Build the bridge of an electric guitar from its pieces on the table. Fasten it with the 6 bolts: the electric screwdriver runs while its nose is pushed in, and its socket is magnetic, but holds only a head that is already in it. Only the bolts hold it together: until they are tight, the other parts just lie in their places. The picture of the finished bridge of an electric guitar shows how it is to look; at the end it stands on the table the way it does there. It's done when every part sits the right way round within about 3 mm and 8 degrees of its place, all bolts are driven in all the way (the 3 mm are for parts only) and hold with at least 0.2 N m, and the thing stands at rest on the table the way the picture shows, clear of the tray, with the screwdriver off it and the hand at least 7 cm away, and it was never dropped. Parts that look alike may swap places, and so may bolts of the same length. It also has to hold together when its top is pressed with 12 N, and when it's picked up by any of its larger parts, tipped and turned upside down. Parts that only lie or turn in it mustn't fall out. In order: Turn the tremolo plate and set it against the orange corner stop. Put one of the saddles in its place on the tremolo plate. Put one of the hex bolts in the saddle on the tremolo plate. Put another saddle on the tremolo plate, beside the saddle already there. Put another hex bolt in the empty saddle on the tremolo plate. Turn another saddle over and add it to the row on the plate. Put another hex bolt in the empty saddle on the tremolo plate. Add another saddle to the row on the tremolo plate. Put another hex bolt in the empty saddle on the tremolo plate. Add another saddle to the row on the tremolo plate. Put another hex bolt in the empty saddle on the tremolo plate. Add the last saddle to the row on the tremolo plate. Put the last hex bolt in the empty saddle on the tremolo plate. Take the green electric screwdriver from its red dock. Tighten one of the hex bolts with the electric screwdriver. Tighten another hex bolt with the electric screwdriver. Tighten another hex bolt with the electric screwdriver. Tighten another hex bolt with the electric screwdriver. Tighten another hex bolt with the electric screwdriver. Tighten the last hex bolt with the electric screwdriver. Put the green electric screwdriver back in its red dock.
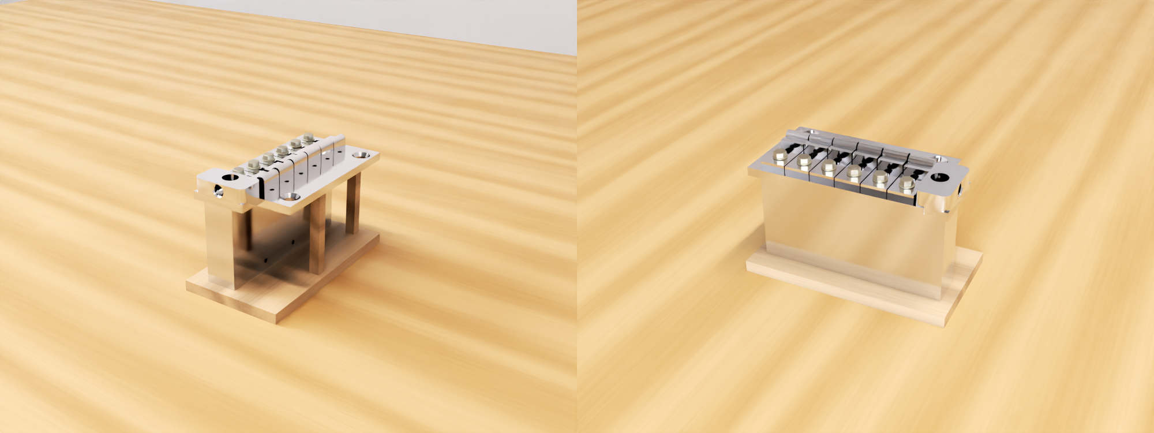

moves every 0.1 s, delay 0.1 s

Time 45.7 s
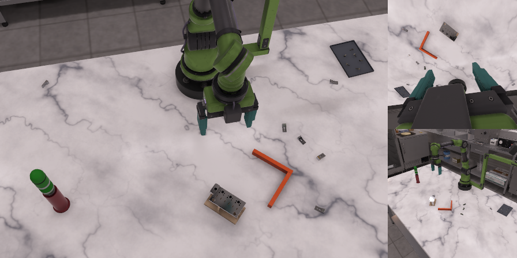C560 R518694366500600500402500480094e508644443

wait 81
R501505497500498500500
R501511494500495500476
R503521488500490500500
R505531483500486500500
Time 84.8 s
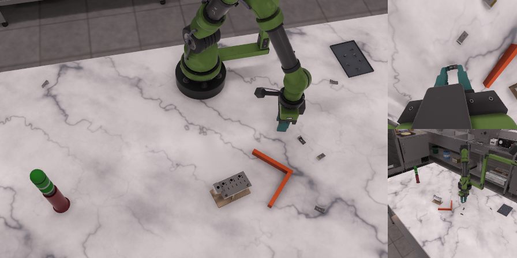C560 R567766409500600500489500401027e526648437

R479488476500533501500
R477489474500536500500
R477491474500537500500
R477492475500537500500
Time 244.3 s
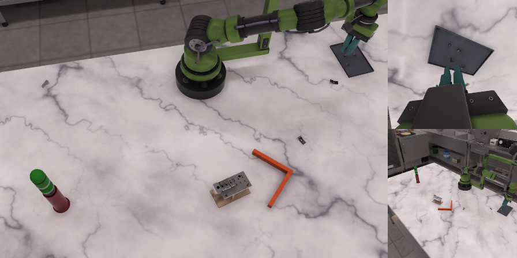C560 R632765483489599488575500434011e575688448

hold
R500502500e502505496
R499505500
R498509499500501500500e502509494
R499511498500501500500
R499512498e503510494
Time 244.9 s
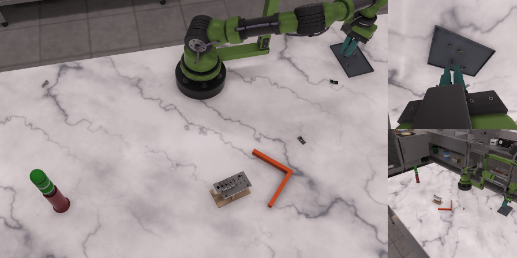C560 R631767483489599488575500434011e576691446

R499510499
R499508500e502509496
R500506500
R501504500
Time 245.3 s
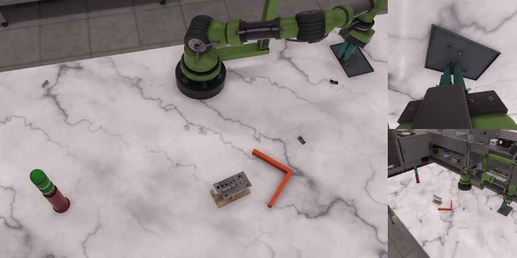C560 R631771483489599489574500433011e577695444

hold
R500501500
R500501500500500500489
hold
hold
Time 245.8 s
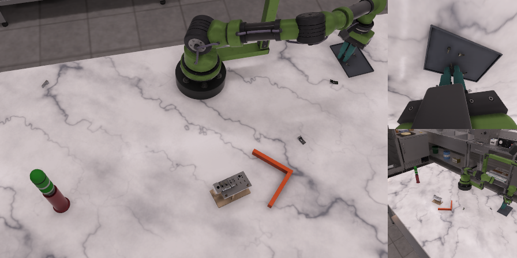C560 R631772483489599488574500433011e578696444

R500501500
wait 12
R500500500
R500498500
R500493499
